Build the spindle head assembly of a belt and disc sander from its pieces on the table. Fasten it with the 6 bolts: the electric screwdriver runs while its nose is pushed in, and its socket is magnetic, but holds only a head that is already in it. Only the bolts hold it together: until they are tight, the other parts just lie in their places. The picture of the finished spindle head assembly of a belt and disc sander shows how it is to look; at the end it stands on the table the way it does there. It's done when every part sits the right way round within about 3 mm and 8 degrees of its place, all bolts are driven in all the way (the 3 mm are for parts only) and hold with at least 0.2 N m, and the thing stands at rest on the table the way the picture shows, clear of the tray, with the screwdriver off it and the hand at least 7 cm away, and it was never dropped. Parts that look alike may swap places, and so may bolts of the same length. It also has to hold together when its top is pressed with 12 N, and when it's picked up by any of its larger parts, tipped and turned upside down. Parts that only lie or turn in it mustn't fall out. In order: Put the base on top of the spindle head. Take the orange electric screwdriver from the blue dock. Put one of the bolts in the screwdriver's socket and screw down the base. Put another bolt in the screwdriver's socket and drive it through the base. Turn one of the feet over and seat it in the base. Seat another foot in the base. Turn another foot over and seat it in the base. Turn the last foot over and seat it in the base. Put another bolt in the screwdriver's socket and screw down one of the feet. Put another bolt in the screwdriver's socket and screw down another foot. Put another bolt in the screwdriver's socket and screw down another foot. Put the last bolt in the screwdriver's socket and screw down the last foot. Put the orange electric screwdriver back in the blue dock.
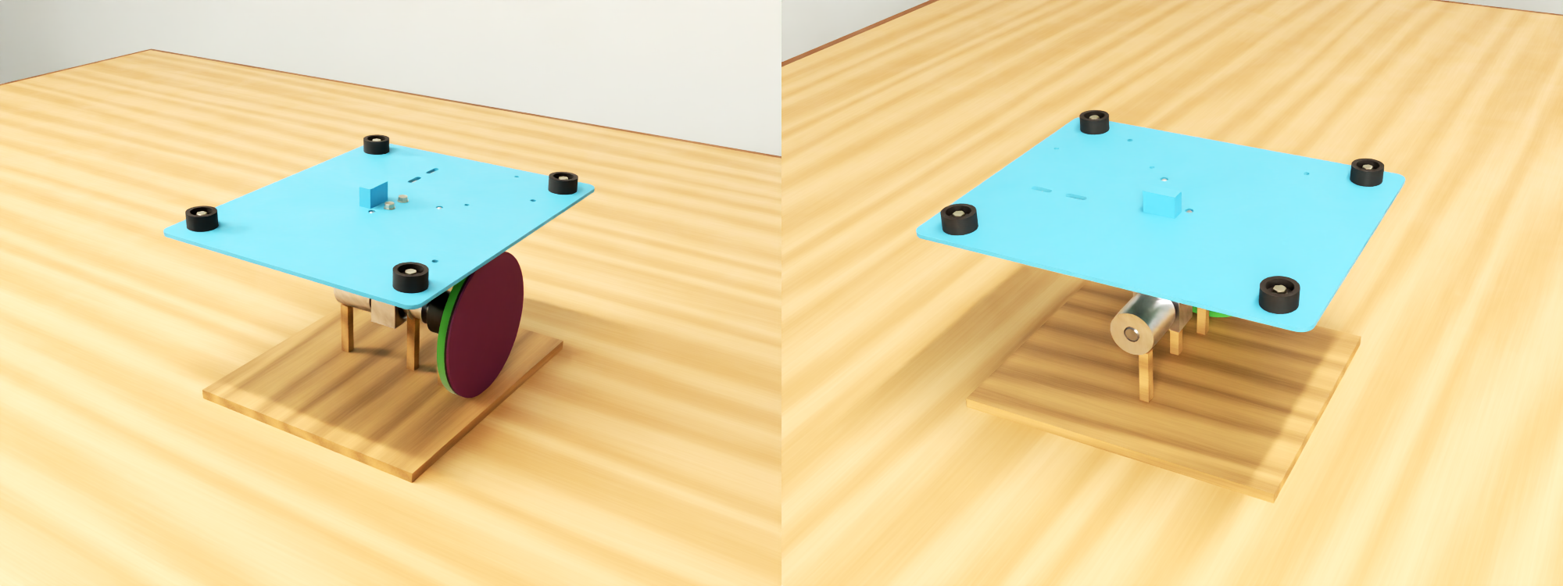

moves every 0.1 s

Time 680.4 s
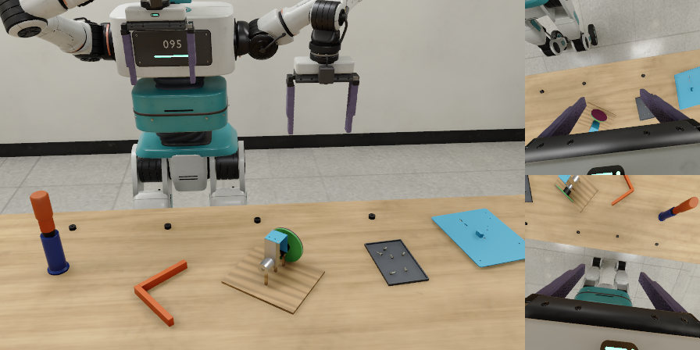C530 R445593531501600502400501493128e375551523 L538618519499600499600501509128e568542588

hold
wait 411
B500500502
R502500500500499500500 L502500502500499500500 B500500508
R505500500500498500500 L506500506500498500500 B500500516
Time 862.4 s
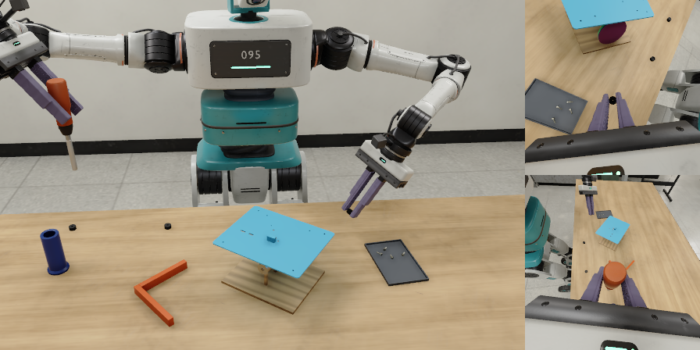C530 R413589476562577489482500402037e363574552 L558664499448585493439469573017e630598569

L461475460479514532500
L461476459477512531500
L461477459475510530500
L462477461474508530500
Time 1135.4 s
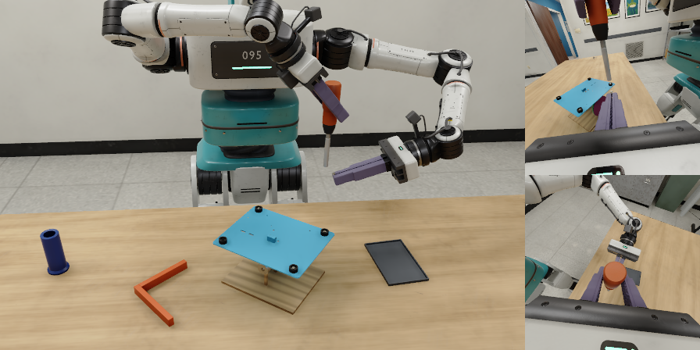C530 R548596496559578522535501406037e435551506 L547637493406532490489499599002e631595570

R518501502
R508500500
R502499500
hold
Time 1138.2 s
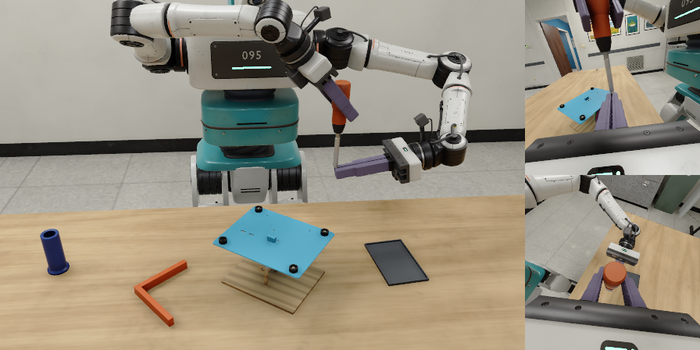C530 R554595497560577522535500406037e439552506 L547632493402518490489499599002e631597570

L498494502500500506500
L498494501499500507500
L497494500499501507500
L497495499499501507500
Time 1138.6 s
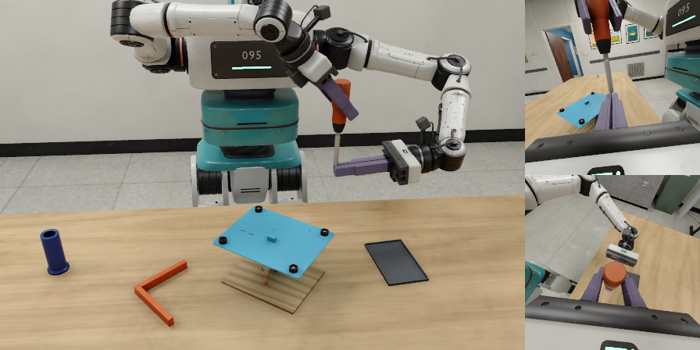C530 R553595497560577522535500406037e439552506 L547631493401510490490499599002e630598569

L498495499499500506500
R500504500 L499496500499500506500
R500505500 L500497500499500506500
R500504500 L499498500500500505500
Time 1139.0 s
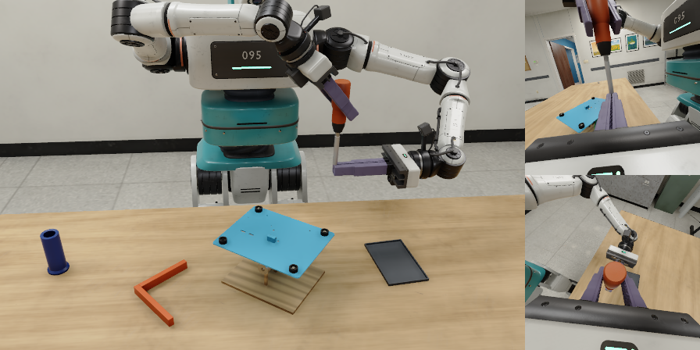C530 R553595497560577522535500406037e439552506 L546630493401502490490499599002e630601568

L499500500500500503500
L499503500500500502500
L499503500
hold
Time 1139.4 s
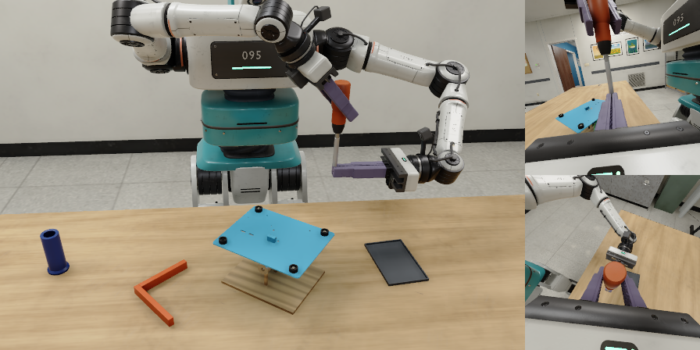C530 R553596497559577522535500406037e439552506 L546631493401499490490499599002e629602567

hold
L500500501
hold
hold
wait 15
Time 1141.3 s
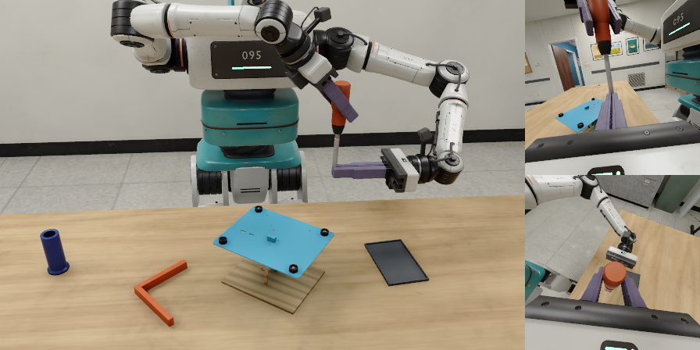C530 R553596497559577522535500406037e439552506 L546631493401499490490499599002e629602567

hold
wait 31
L500500500500500500515
L500500500500500500509
hold
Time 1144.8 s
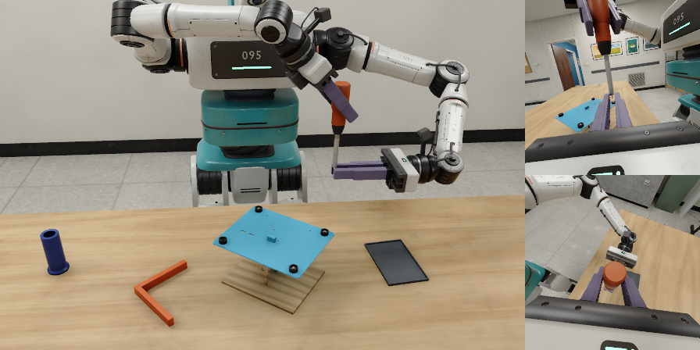C530 R553596497559578522535500406037e439552506 L546631493401500490490499599012e629602567

hold
hold
hold
hold
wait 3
